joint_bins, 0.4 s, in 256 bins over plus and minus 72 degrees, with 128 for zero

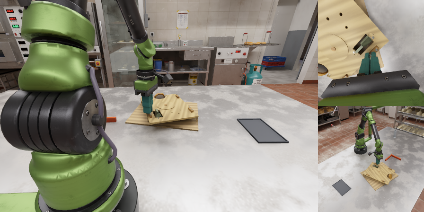R joints 7 21 -9 120 -7 46 -99, 342 -93 58, 0 0 -100, -92 39 0, 6. Camera -174 -122 314, 90 -2 -43, -3 -100 -1

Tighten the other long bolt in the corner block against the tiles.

118 129 116 127 135 130 180 19
